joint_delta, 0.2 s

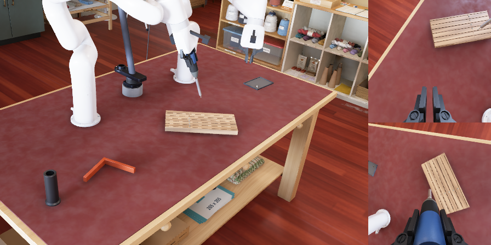R joints 43 -24 3 137 7 45 25, 352 -5 292, 21 31 -93, 32 -92 -24, 35. L joints -3 -25 -5 142 22 56 -77, 437 320 241, 18 -32 -93, -86 -52 1, 10. Camera 1329 -1255 915, -53 68 -51, 76 65 8

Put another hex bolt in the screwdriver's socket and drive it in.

R480476539558450497546466 L454497562512434474682500
